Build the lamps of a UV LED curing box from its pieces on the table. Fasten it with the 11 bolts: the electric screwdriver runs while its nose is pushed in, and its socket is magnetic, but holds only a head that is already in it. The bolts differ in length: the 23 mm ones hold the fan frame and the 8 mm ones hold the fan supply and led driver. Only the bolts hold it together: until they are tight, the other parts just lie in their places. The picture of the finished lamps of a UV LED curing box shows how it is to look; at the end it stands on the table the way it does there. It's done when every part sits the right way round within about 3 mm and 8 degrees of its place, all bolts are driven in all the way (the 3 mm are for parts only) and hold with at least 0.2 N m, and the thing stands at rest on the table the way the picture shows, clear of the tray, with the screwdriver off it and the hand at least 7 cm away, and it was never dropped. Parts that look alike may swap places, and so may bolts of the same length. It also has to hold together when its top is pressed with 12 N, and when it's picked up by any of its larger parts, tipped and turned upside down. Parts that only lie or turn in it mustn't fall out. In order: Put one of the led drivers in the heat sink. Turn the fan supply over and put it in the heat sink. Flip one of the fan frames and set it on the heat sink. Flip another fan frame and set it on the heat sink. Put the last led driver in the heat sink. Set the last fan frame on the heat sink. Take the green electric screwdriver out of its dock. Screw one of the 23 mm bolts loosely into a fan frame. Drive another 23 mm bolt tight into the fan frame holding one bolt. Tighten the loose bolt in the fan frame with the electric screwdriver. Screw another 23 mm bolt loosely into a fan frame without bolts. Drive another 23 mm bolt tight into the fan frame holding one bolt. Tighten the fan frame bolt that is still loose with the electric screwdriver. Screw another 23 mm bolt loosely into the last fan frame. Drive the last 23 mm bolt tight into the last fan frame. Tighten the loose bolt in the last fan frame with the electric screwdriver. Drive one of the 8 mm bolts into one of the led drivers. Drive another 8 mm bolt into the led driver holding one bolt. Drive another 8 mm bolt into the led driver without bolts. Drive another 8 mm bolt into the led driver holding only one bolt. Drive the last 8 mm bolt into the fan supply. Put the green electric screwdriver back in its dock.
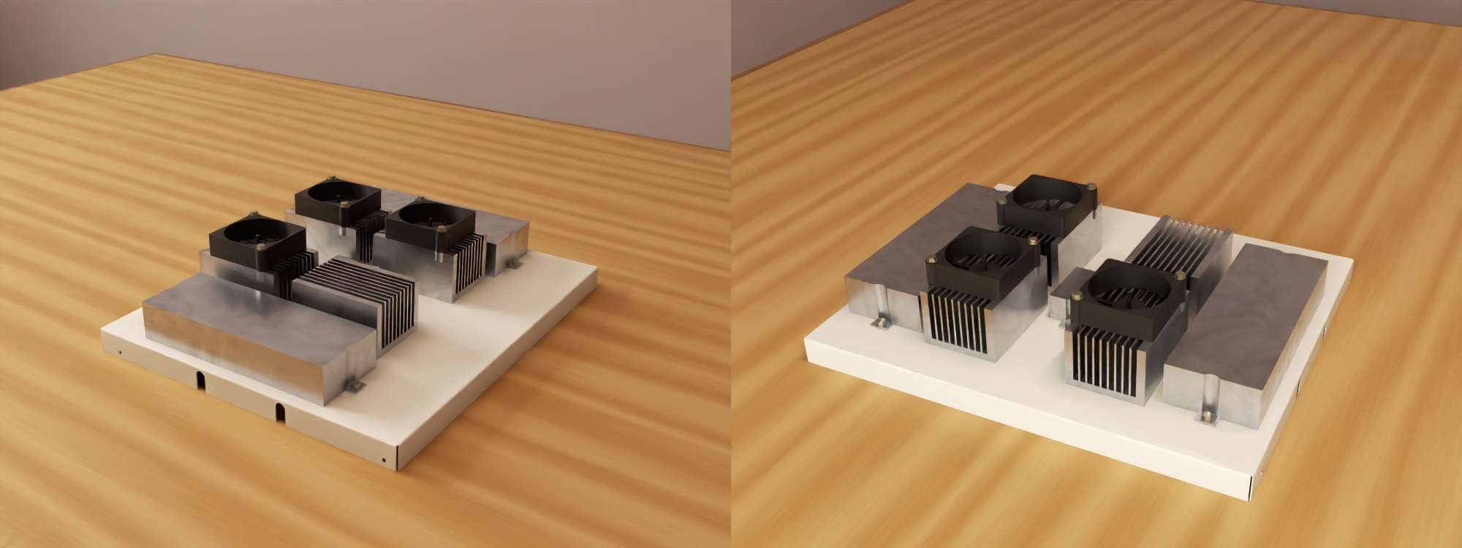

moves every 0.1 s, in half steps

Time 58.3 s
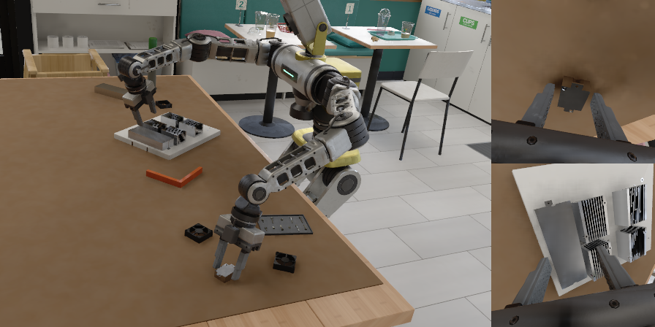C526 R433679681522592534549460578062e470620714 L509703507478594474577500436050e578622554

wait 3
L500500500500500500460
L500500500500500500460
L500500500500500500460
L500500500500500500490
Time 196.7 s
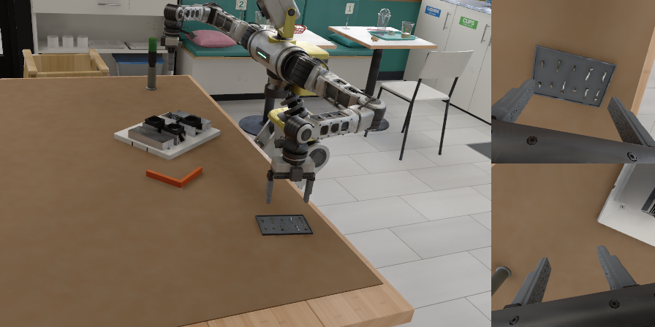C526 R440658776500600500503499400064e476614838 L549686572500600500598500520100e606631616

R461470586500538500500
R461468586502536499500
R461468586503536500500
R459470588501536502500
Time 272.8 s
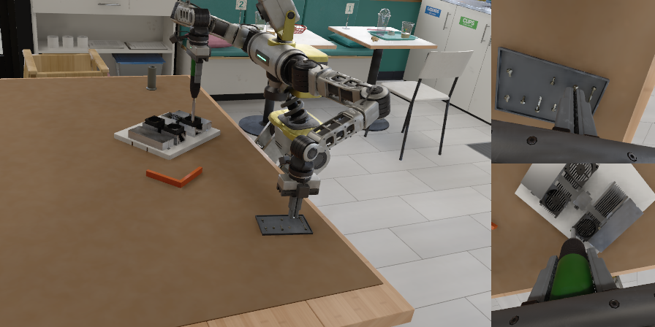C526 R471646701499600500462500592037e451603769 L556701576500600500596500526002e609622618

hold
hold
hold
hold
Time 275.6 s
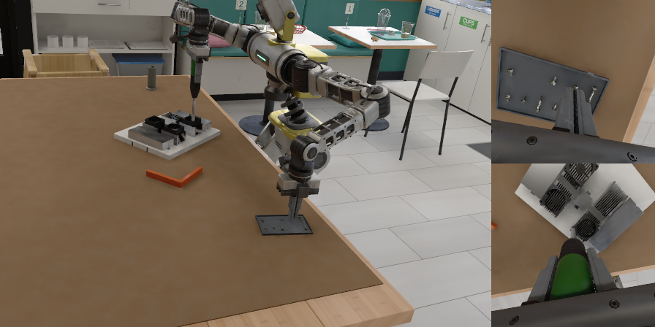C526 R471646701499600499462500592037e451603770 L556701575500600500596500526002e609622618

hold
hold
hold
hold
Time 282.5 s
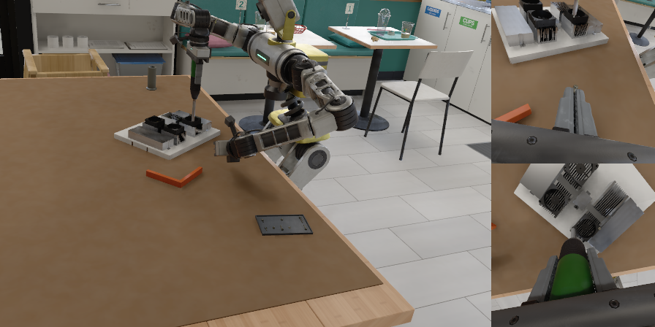C526 R471647701499600500461500592037e451604769 L498685649466544583593503536002e583629605

L433480584537498513500
L431478583537498513500
L434480583537498513500e425532496
L437480578535498513500
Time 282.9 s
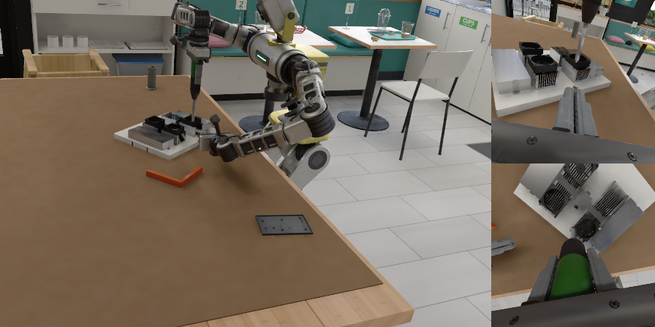C526 R471648701499600500462500592037e451604769 L483681668462516591593501538002e566635603

L444480567530498511500
L459484551522498507500
L475490529514498507500
L489496512
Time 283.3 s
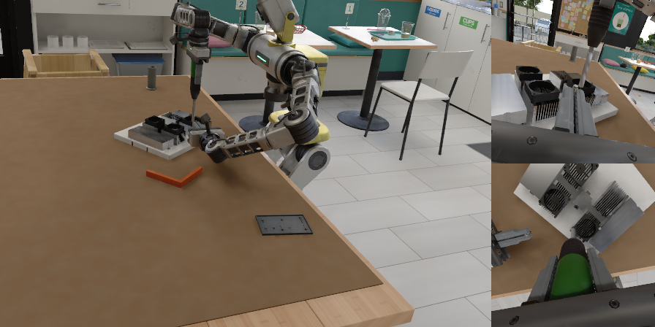C526 R471648701499600500462500592037e451604769 L475678677461501592592500539002e556642605

L497500503503500500500
hold
hold
hold
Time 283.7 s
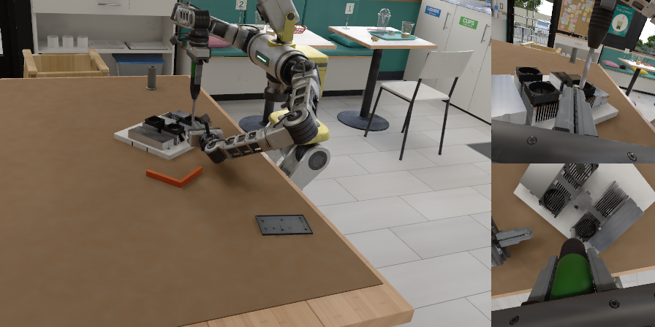C526 R471648701499600500462500592037e451604769 L475678677461499592592500539002e555643605

hold
hold
hold
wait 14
R500506500
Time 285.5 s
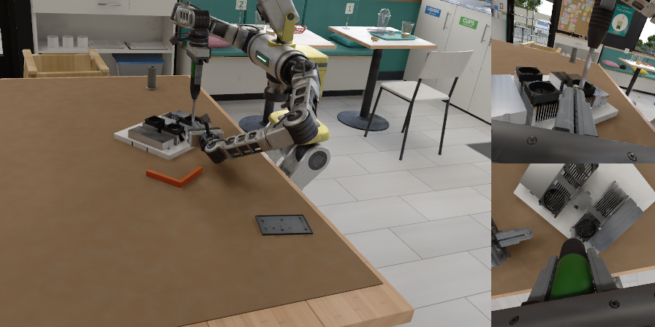C526 R471648701499600500462500592037e451604769 L475678677461499592592500539002e555642605

R500508500
R500510500
hold
R500508500
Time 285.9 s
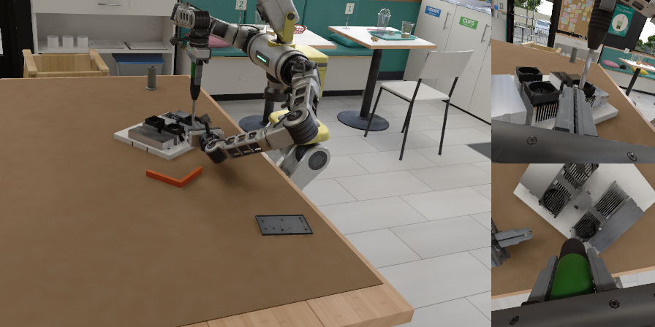C526 R471648701499600500461500592037e451605770 L475678677461499592592500539002e555642605

hold
hold
R500508500
hold
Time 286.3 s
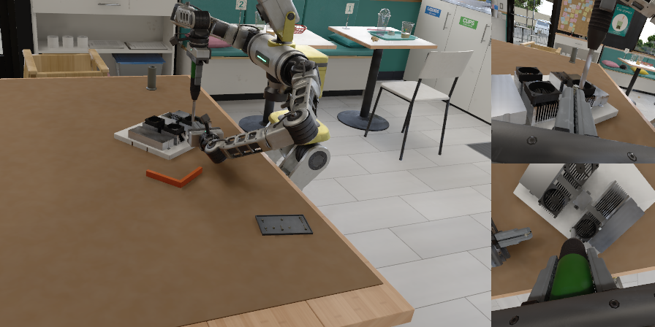C526 R471648701499600500461500592037e451605770 L475678677461499592592500539002e555642605

hold
hold
R499508498
hold
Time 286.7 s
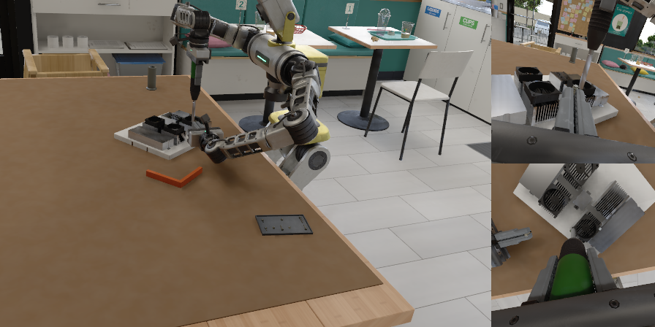C526 R471648701499600500461500592037e451605770 L475678677461499592592500539002e555642605

R500508500
hold
R500508500
hold
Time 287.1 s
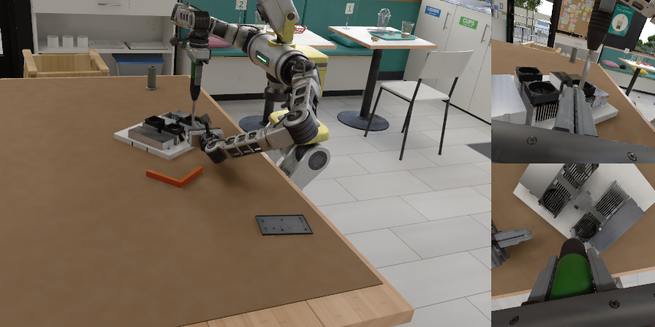C526 R471649701499600499461500592037e451605770 L475678677461499592592500539002e555642605

hold
hold
hold
R500508500
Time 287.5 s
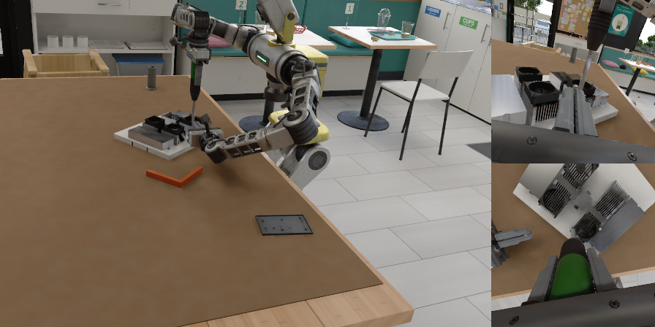C526 R471649701499600500462500592037e451605770 L475678677461499592592500539002e555642605

hold
hold
hold
hold
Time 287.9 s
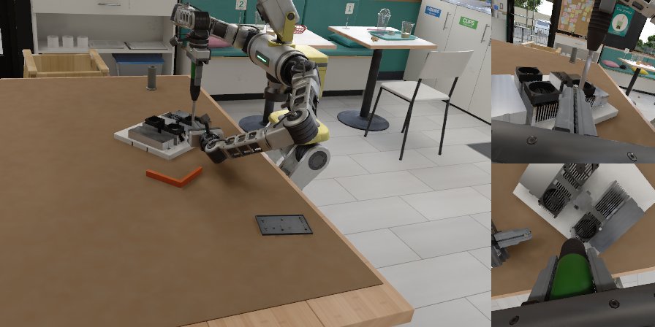C526 R471649701499600499461500592037e451605770 L475678677461499592592500539002e555642605

hold
hold
hold
hold
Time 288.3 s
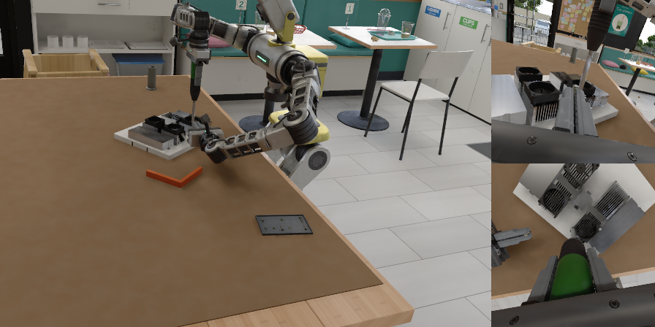C526 R471649701499600500461500592037e451605770 L475678677461499592592500539002e555642605

hold
hold
hold
hold
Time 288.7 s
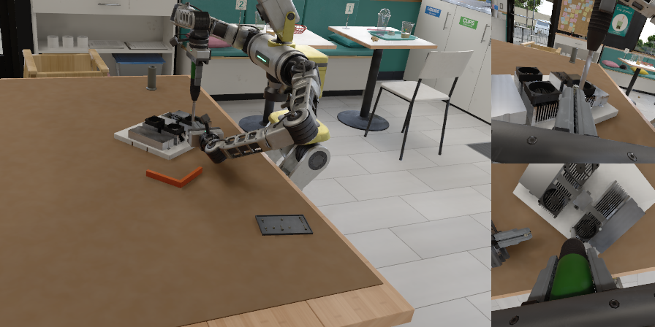C526 R471649701499600499461500592037e451605770 L475678677461499592592500539002e555642605

hold
hold
R500504500
R500500500
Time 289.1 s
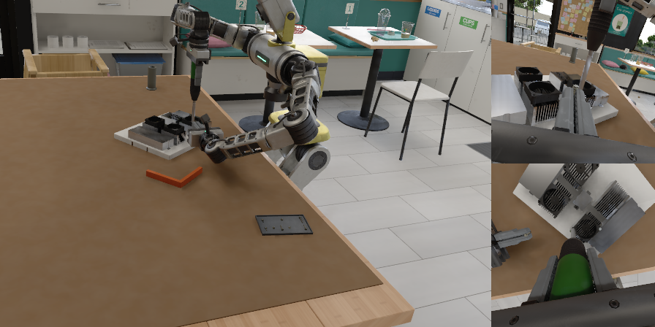C526 R471649701499600499462500592037e451605770 L475678677461499592592500539002e555642605

R500496500
R501490502
R499486511
R495478525e500486524
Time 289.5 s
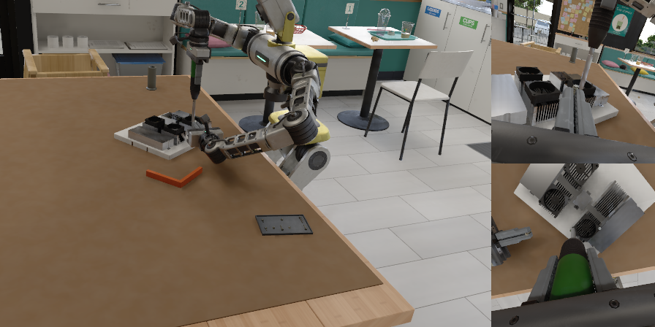C526 R471647702499600499461501592037e451604771 L475678677461499592592500539002e555643605

R490480543
R486486554
R486494554
R488498547
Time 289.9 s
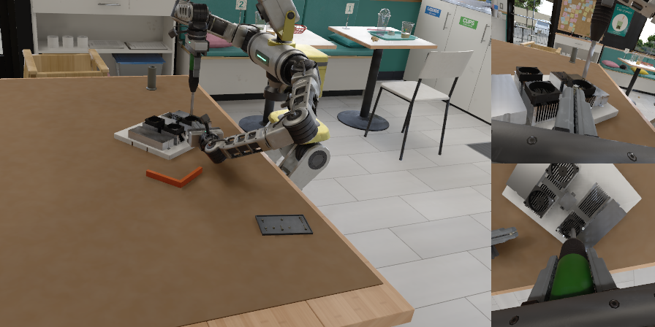C526 R468645713499600499462501592037e450604781 L475678677461499592592500539002e555642605

R492500533
R496500517
R500500506
hold
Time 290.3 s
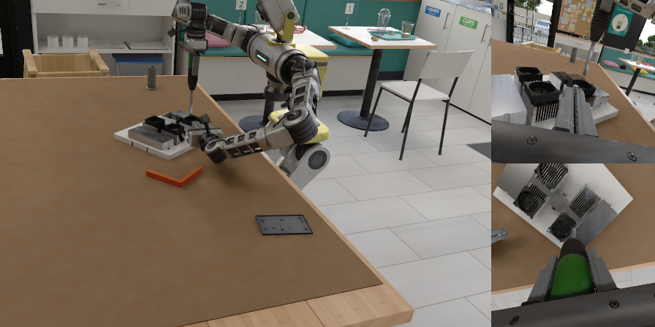C526 R467645717499600499461500592037e450605786 L475678677461499592592500539002e555642605

hold
R500498500
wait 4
R500498500
R500500500
R500504500
R500508500
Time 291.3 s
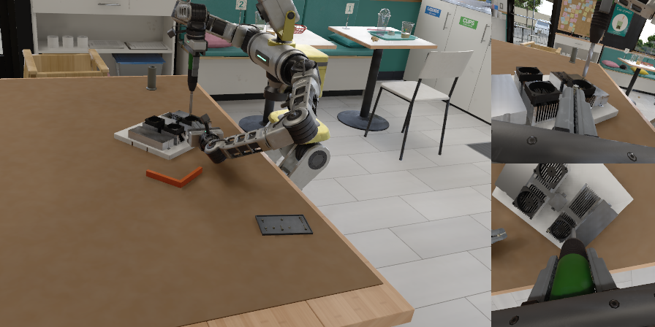C526 R467646717499600499461500592037e450605786 L475678677461499592592500539002e555642605

R500510500
R503510500
R503512500
R500512500
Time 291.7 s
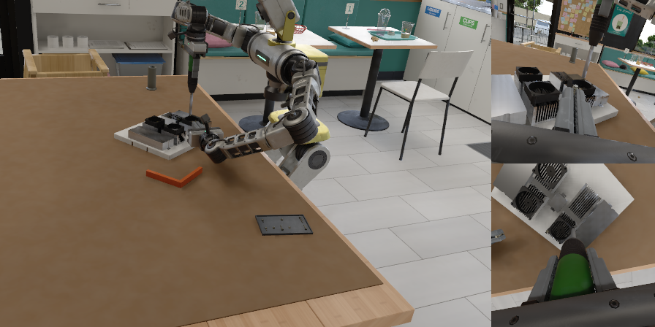C526 R467648718499600500462500592037e450606786 L475678677461499592592500539002e555642605

R500512500
hold
hold
R497510497
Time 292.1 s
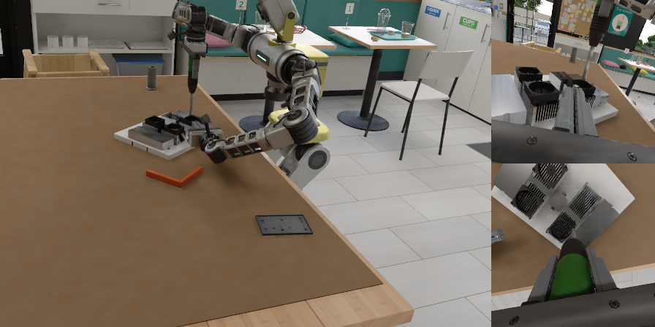C526 R467648717499600499462501592037e450607786 L475678677461499592592500539002e555642605

hold
hold
R503512497
hold
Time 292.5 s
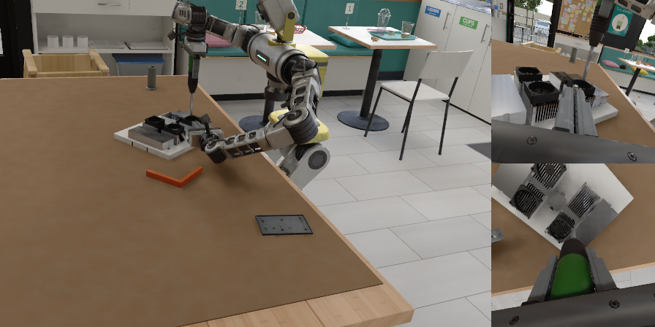C526 R468648717500600500461500592037e450606786 L475678677461499592592500539002e555642605

hold
hold
hold
hold
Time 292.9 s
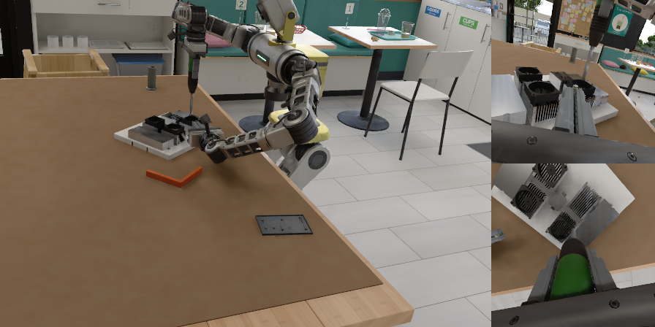C526 R467648717499600499462501592037e450607786 L475678677461499592592500539002e555642605

hold
hold
hold
hold
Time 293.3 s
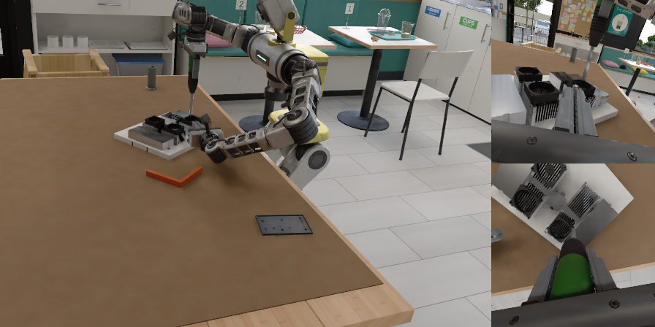C526 R468648717500600500461500592037e450606786 L475678677461499592592500539002e555642605

R499514498
hold
hold
hold
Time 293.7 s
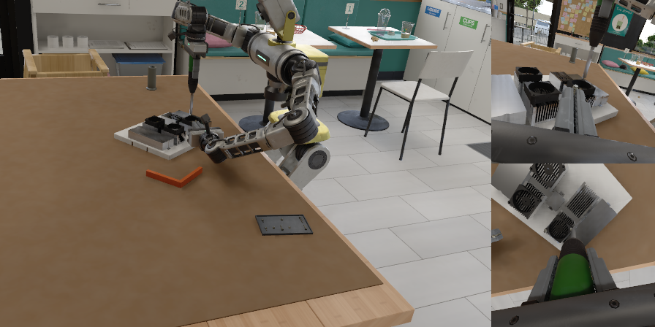C526 R468648718500600501461499592037e450606786 L475678677461499592592500539002e555642605

hold
hold
R500516503
hold
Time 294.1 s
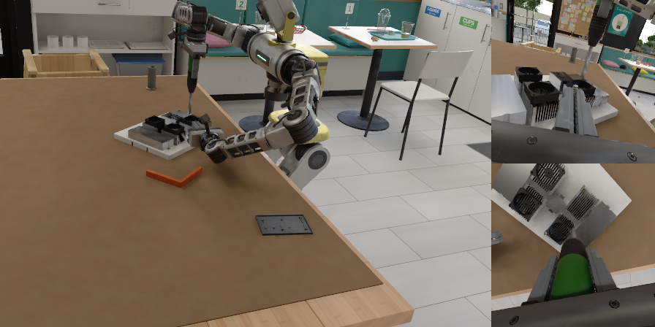C526 R467648718498600501462498592037e450606786 L475678677461499592592500539002e555642605

R503516495
hold
hold
hold
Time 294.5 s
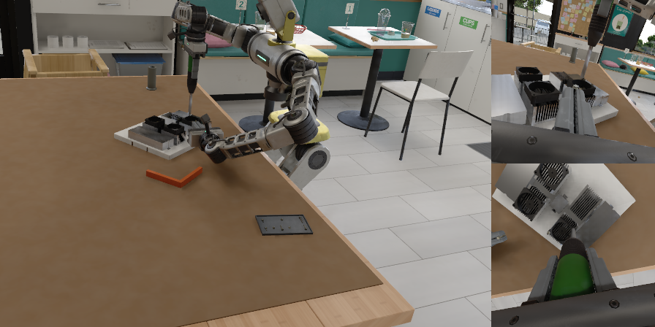C526 R467648717497600499462500592037e450607786 L475678677461499592592500539002e555642605

hold
hold
hold
hold
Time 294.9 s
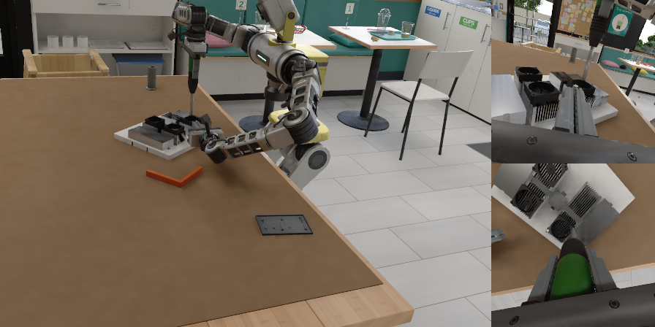C526 R467648717500600499462501592037e450607786 L475678677461499592592500539002e555642605

hold
hold
R504514499
R502510496
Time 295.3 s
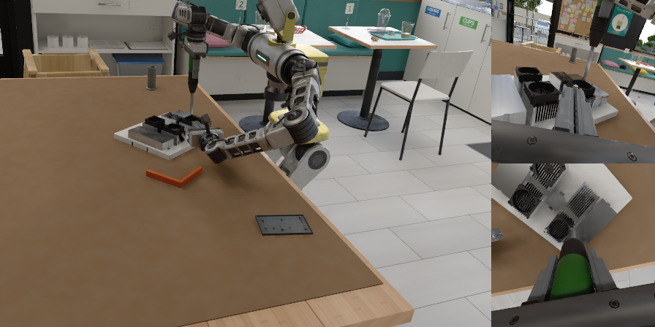C526 R468648718500600501461499592037e450606785 L475678677461499592592500539002e555642605

R497504497
R497498500
R501492502
R503490500
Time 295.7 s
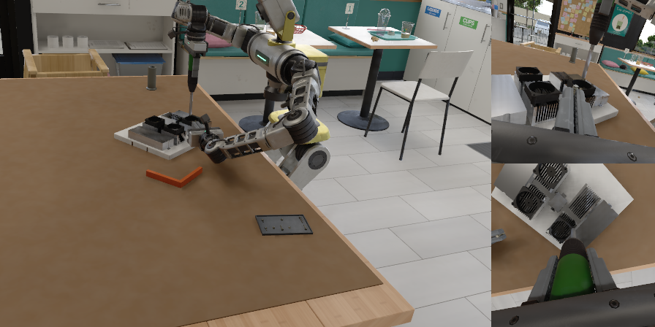C526 R467647717499600500462500592037e450606786 L475678677461499592592500539002e555642605

R500488500
R500488500
hold
hold
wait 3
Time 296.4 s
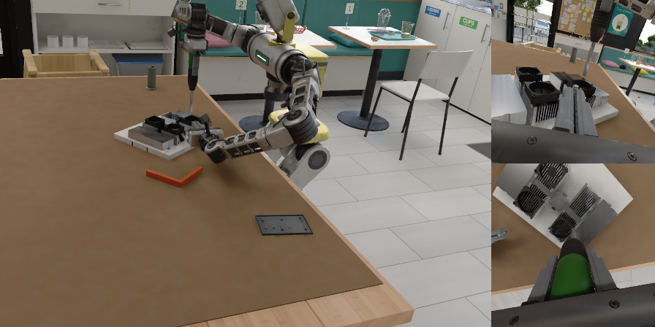C526 R467645717499600499461500592037e450605786 L475678677461499592592500539002e555642605

hold
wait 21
R500500500e501494502
R501502502
R501504502
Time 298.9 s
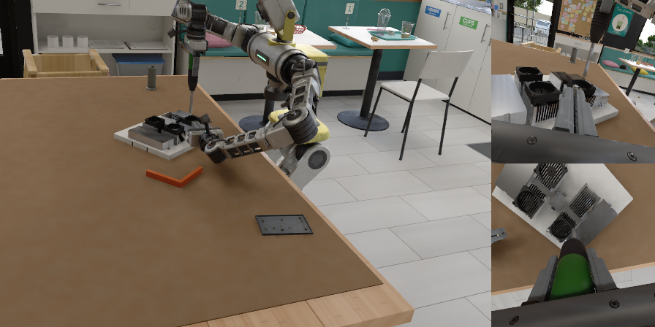C526 R467646718499600499461500592037e450605786 L475678677461499592592500539002e555642605

R500508500
R500510500
R500510500
R498508501
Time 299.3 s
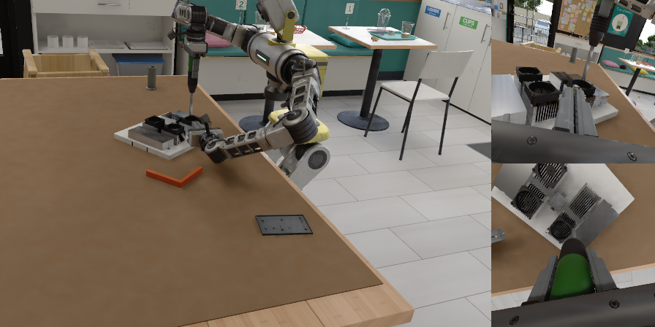C526 R467648718499600499462500592037e450606786 L475678677461499592592500539002e555642605

R498510501
hold
hold
R499506498
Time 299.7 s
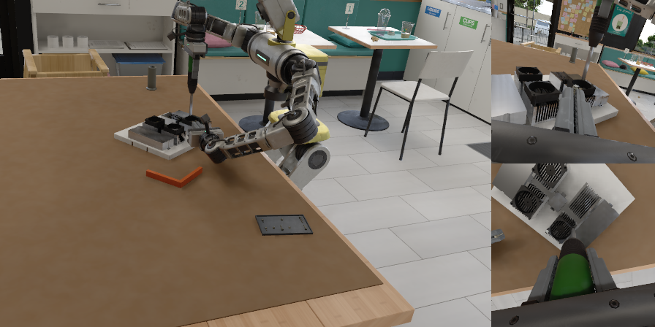C526 R467648718500600499462501592037e450606787 L475678677461499592592500539002e555642605

R500506497
R502506499
R501506502
hold
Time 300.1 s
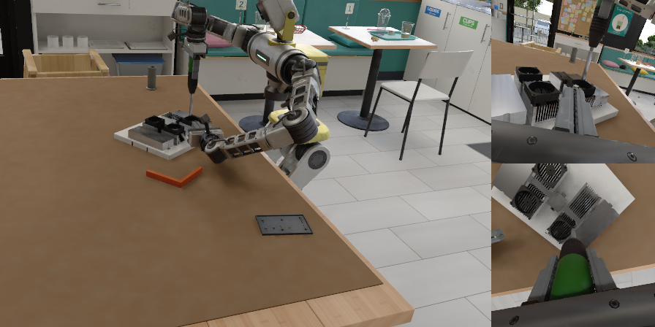C526 R467648718499600500462500592037e450606786 L475678677461499592592500539002e555642605

R500506503
R498506501
hold
hold
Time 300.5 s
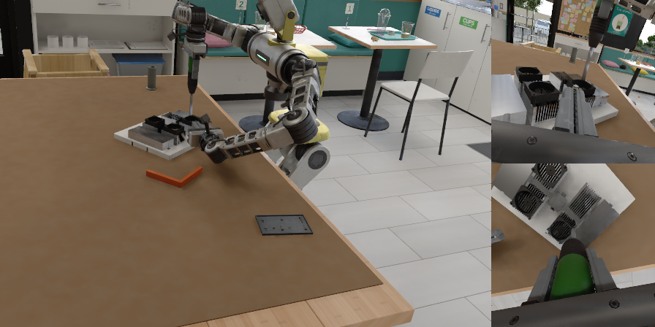C526 R467648718500600499462501592037e450607787 L475678677461499592592500539002e555642605

R498506501
hold
hold
hold
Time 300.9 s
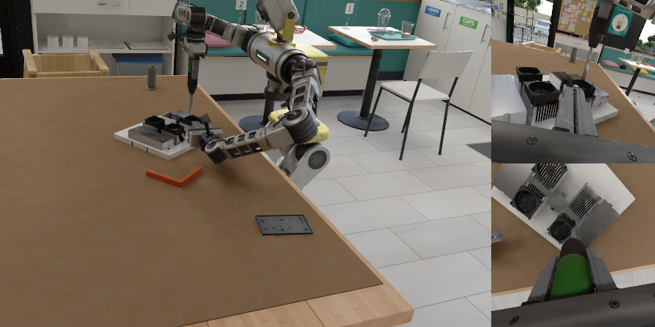C526 R467649718500600499461501592037e450607787 L475678677461499592592500539002e555642605

hold
hold
hold
hold
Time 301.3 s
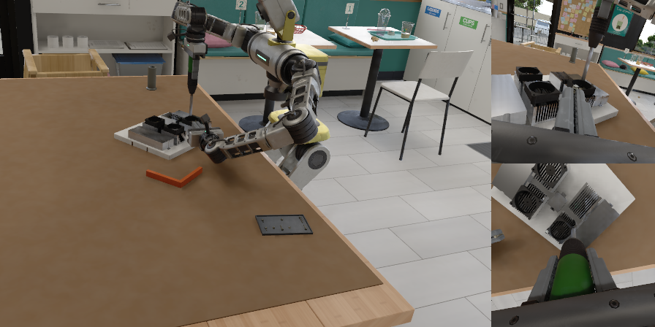C526 R467649718500600499461501592037e450607787 L475678677461499592592500539002e555642605

R500506500
hold
hold
hold
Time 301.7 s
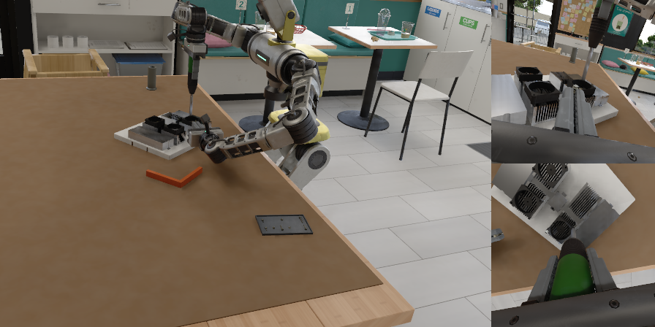C526 R467649718499600499461500592037e450607787 L475678677461499592592500539002e555642605

R498506501
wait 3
R500506500
hold
hold
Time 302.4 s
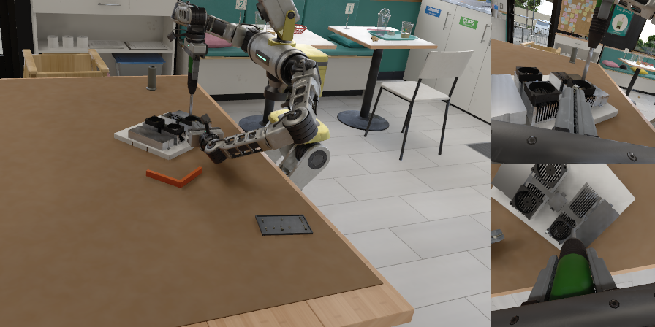C526 R467649718499600499461500592037e450607787 L475678677461499592592500539002e555642605

hold
hold
R500508500
hold
hold
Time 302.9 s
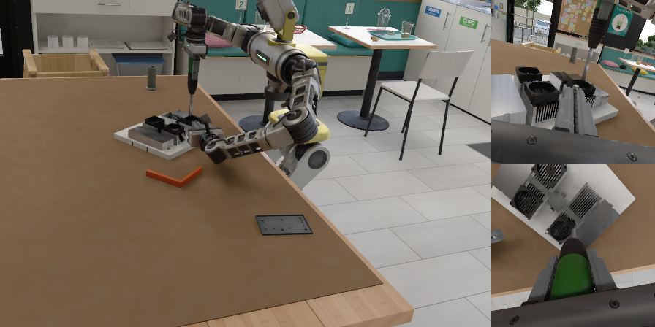C526 R467649718499600499462500592037e450607787 L475678677461499592592500539002e555642605

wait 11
R500504500
R500500500
R499494498
R500488497
